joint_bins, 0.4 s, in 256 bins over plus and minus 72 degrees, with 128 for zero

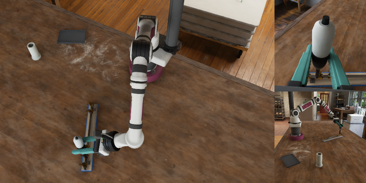R joints -23 57 77 -93 83 -74, 540 -3 902, 36 -80 -47, -91 -41 0, 30. Camera 763 382 1848, -48 -27 -84, -49 87 -1

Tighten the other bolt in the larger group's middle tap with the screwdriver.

129 124 132 128 131 128 0
